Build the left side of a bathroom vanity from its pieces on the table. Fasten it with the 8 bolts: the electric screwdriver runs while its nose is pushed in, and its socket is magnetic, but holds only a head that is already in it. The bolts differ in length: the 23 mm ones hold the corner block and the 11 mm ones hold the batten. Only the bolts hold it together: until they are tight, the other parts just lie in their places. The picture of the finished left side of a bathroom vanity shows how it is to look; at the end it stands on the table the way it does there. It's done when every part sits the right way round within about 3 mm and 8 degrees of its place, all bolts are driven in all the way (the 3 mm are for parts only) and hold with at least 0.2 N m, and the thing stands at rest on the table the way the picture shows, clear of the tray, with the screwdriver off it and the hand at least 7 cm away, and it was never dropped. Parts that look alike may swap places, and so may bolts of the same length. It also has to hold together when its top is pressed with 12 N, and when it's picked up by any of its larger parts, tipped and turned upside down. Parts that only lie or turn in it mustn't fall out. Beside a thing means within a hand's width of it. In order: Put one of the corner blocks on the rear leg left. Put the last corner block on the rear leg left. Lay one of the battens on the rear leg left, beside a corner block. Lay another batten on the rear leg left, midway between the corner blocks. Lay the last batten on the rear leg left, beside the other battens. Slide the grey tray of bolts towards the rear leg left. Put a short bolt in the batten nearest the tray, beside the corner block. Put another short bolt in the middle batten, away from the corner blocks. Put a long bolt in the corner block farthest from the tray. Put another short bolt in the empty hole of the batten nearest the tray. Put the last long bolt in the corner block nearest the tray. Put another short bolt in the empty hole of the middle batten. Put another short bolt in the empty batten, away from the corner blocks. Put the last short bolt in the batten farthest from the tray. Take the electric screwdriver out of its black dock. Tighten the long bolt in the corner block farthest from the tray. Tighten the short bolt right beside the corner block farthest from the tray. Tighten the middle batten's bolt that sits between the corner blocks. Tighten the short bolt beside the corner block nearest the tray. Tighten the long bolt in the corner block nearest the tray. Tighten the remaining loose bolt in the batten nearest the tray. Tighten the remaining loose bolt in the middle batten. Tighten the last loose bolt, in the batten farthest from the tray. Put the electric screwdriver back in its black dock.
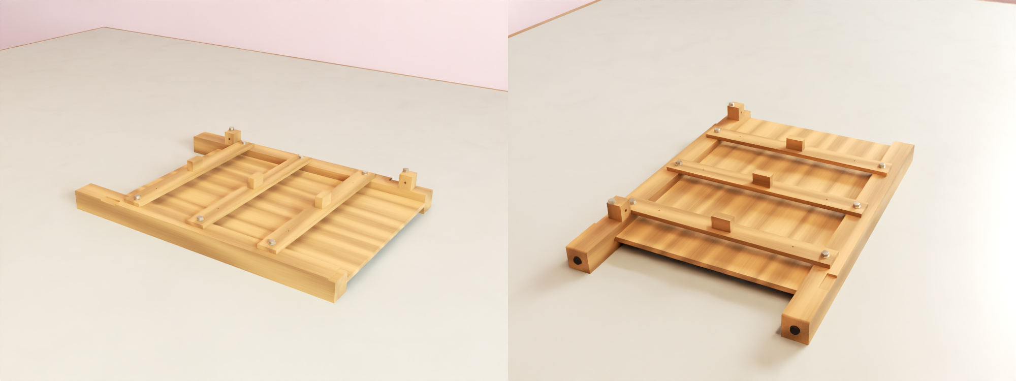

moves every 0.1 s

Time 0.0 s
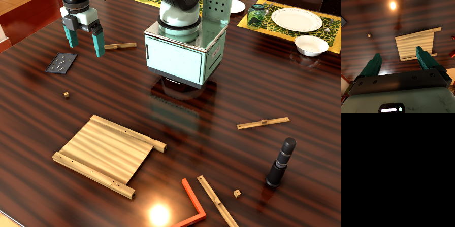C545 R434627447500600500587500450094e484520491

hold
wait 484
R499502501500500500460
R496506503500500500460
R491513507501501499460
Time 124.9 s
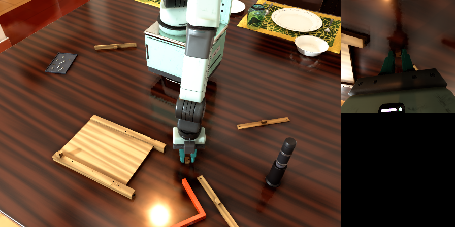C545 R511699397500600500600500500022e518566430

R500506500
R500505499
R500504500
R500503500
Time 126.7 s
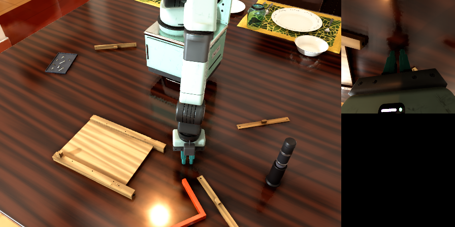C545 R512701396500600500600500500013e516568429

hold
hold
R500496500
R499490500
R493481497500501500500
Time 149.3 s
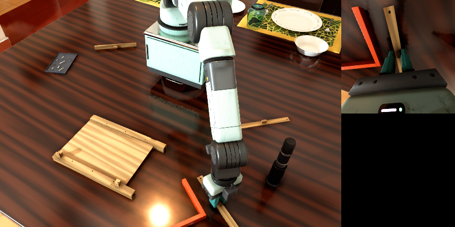C545 R532700359500600501589500546020e522591422

hold
R500501500500500500480
hold
hold
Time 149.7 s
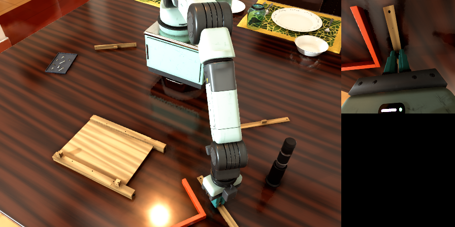C545 R532700359500600501589500546007e522591422

hold
hold
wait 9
R500495500
R500489500
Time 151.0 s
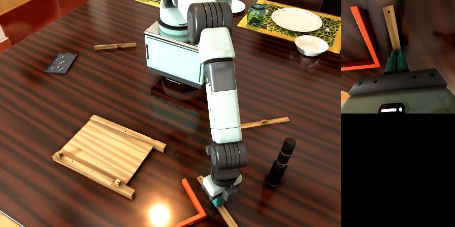C545 R532700359500600501589500546007e522591422

R494479503500502500500
R486472508500505500500
R474471513500510500500
R465478519500515500500
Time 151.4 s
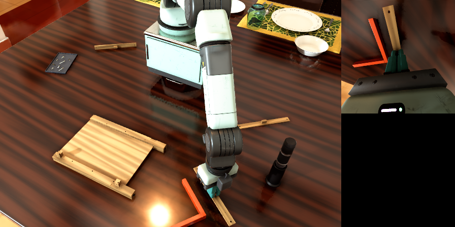C545 R526689362500600500592500539007e519579424

R459487521500518500500
R456491522500519500500
R455495523501519500500
R457497523501518500500
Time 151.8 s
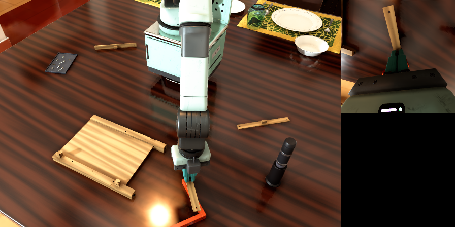C545 R509685371500600500599500514007e510568428

R456498524500519500500
R456498523500518500500
R457497522501518501500
R457497522501518501500
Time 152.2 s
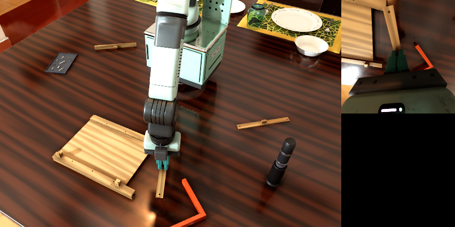C545 R492685380500600500599500490007e501562431

R457498523500519500500
R457500523500519500500
R458504522500516500500
R461510521500513500500
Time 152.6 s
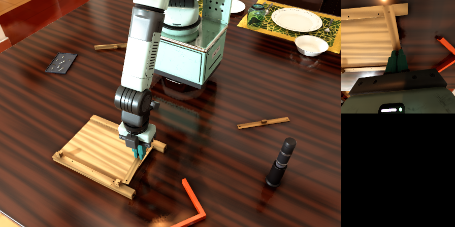C545 R472685390500600500592500461007e491559434

R471515515500509500500
R485519508
R494516503500501501500
R499511501
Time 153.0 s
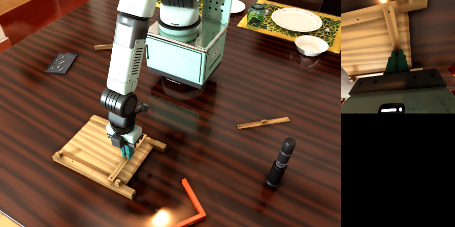C545 R464691395500600500589500454007e485564433

R500506500
R500504500
hold
R500501500
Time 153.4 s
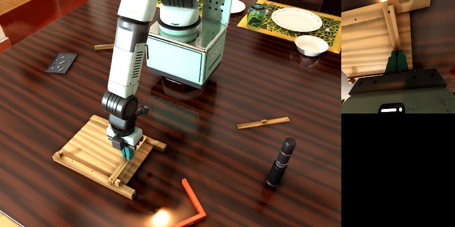C545 R464693395499600500589501454007e485565432

hold
hold
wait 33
R501500500500501499500
R502501500500501498500
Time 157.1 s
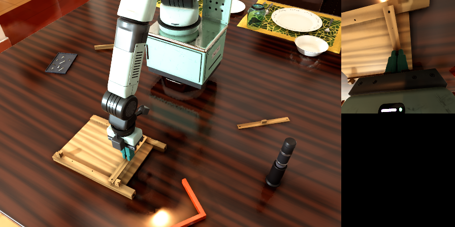C545 R464693395500600500588500453007e485565432

R502502500
R502502500500500499500
R502502499
R501502499
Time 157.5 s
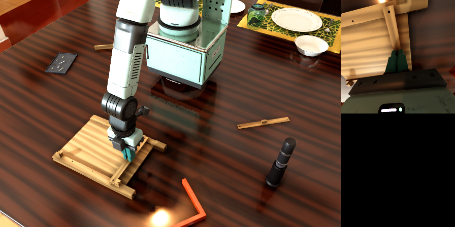C545 R465694395502600500588499453007e484566432

R501503500
hold
R500501500
R500501500
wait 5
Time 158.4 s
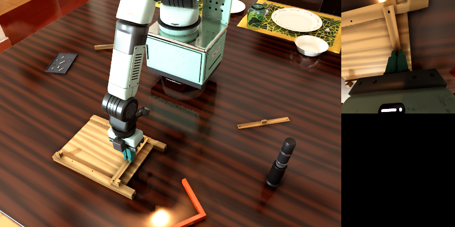C545 R465695395501600500588499453007e484566432

Re496500501
hold
hold
hold
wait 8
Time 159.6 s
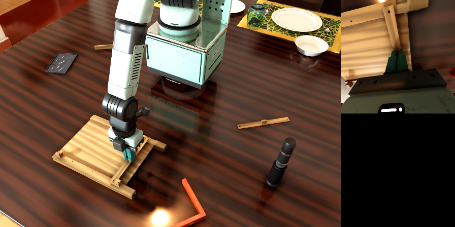C545 R465695395501600500588499453007e483566432

hold
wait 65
R500501500500500500514
R500501500500500500509
hold
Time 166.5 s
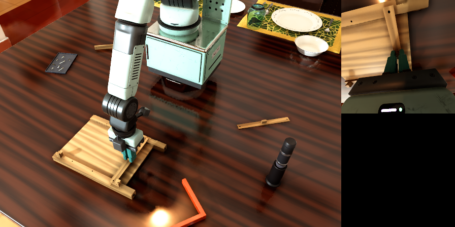C545 R465695395501600500588499453018e483566432

hold
R500499500
R500494500
R500488500
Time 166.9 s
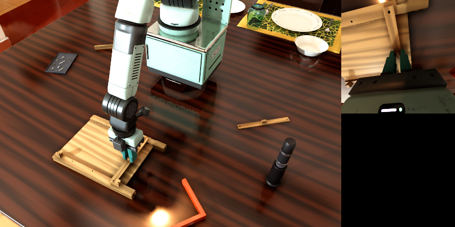C545 R465694395501600500588499453016e483566432

R509481504500501500500
R522476509500502500500
R536479513500505500500
R546489517501508500500
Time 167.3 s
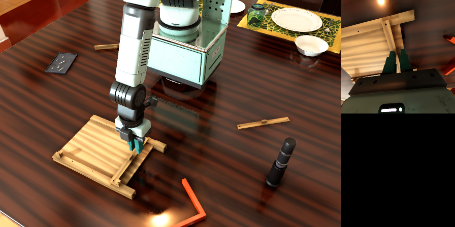C545 R473686398501600499586499450016e489557436

R553496519501510500500
R553499520500512500505
R552501521500513500500
R553502521500513500500
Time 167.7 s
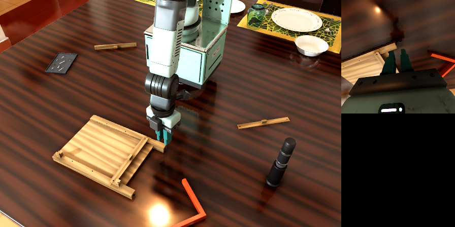C545 R496685406501600500577499436021e505552438

R552502520500512500497
R553502519500512500500
R553502519501513500500
R552502519501513500500
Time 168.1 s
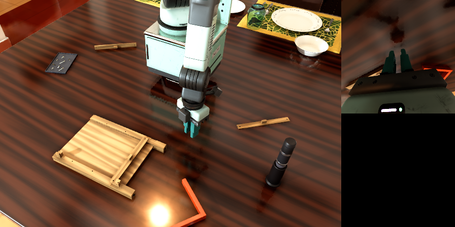C545 R518686415500600500564499423018e522550441

R554502520500513500500
R554502520500512500500
R552501520500512500500
R553501521500513500500
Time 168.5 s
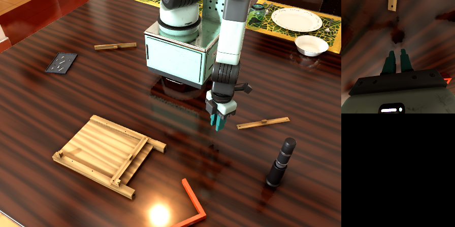C545 R540687423500600500549500413018e540550448

R553501520500513500500
R553501520500513500500
R554501520500512500500
R552502519500512499500
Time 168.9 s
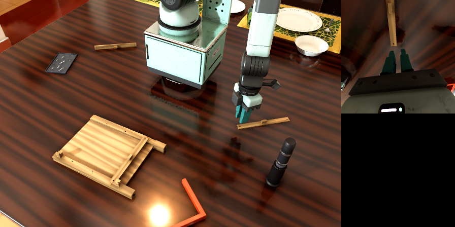C545 R562687432500600500531500405018e559552461

R550507518500510499500
R547511517500508500500
R534515513500505500500
R522517508
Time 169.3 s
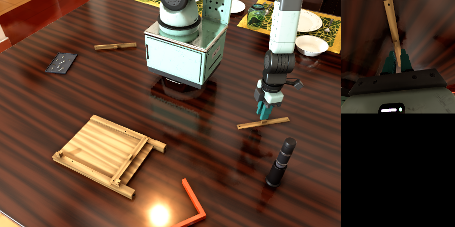C545 R580690438500600500520500402018e573558472

R510516504
R504511502
R501506499500500500500
R500504499
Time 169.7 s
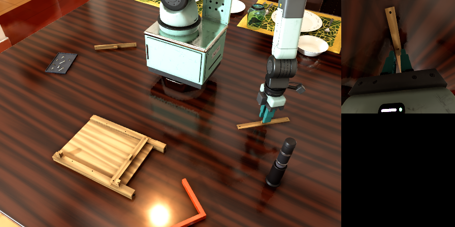C545 R584696439500600500519500402018e575563471

R500503500
hold
hold
hold
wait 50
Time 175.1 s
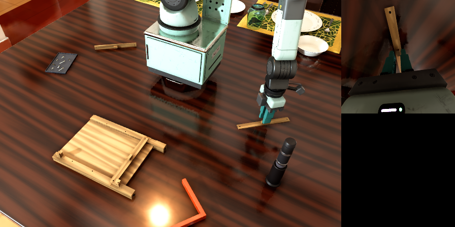C545 R584697439500600500519500402018e575563470

R500502500
R500504500
R500505500
R500505500
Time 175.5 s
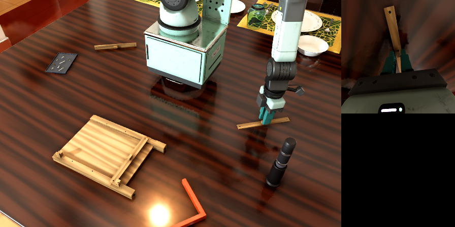C545 R584699439500600500519500402018e576564469

R500505500
R500504500
hold
R500501499500500500482
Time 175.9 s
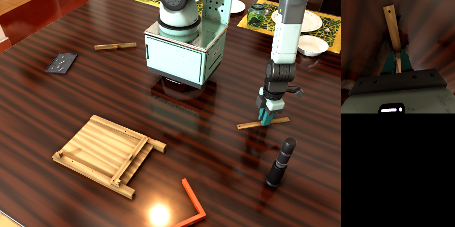C545 R584700439500600500519500402018e576565469

hold
hold
hold
hold
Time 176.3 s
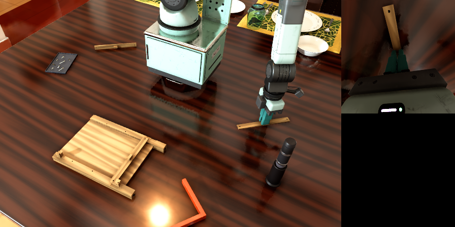C545 R584700439500600500519500402007e576566468

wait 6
Re496499495
hold
hold
hold
hold
R500499500
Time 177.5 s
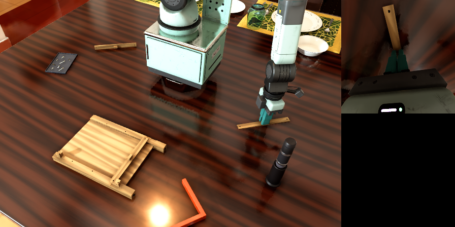C545 R584700439500600500519500402007e575565467

R500494500
R498487500
R492478498500499500500
R483473496500498500500
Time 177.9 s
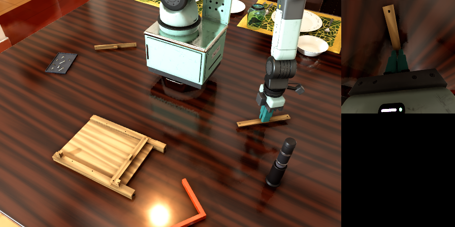C545 R582695439500600500519500402007e573561469

R468474493500496500500
R455481490500494500500
R449490488501491500500
R447495486501489500500
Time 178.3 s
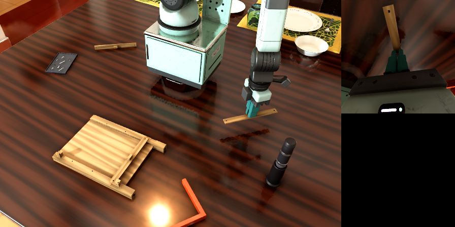C545 R566687435500600500528500404007e560551462

R448498486500489500500
R447499486500490501500
R448500486500490501500
R447500486500489500500
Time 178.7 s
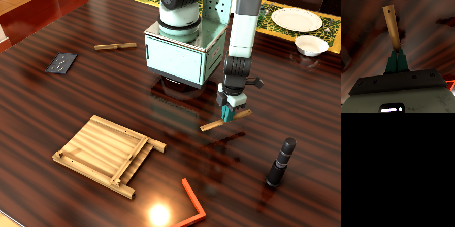C545 R544686429500600500543500409007e542549450

R448499487500489500500
R447499486500489500500
R446499486500489500500
R447498486500489500500
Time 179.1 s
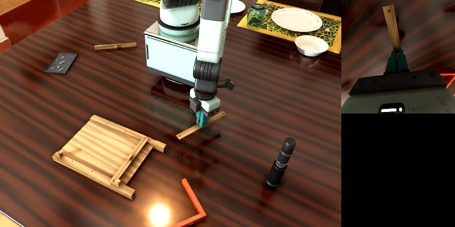C545 R522686423500600500557500418007e522548443

R447498486500489501500
R447499486500489501500
R447500487500490500500
R447499486500490500500
